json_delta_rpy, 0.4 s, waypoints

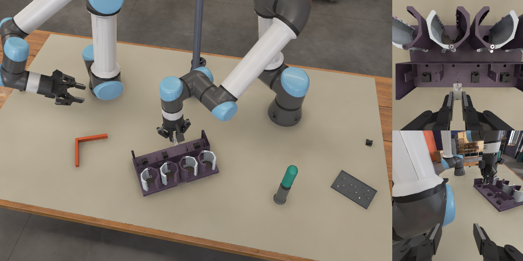R 282 -410 957, -28 84 -47, 96 27 -10, 56. L 355 -12 873, 0 0 -100, 52 -86 0, 14. Camera 1122 219 2011, -58 -11 -81, -19 98 0

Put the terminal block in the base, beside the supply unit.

{"right": {"position": {"x": -28.5, "y": -94.4, "z": -20.6}, "rotation": {"roll": -15.5, "pitch": -2.5, "yaw": -0.8}}, "left": {"position": {"x": 3.5, "y": 1.7, "z": -44.7}, "rotation": {"roll": 0.0, "pitch": -0.4, "yaw": 0.0}, "grip": 0.09}}
